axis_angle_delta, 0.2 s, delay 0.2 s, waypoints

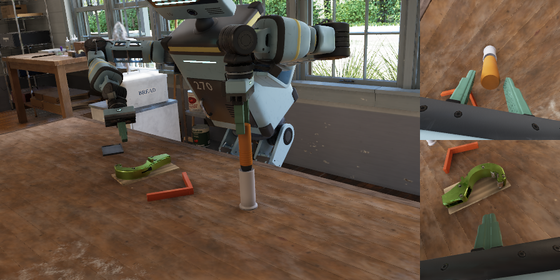R 474 -100 846, 35 67 -65, 89 -47 0, 0. L 501 481 980, 0 1 -100, 87 49 0, 50. Base. Camera 1262 1144 1264, -67 -68 -30, -70 71 -7

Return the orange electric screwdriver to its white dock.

right position: 0.0 0.0 0.0; rotation: -0.26 0.09 -0.96 0.7; gripper: 0.0
left position: -0.1 0.1 3.1; rotation: -0.91 0.37 0.20 0.3
base: 0.0 0.0 0.0
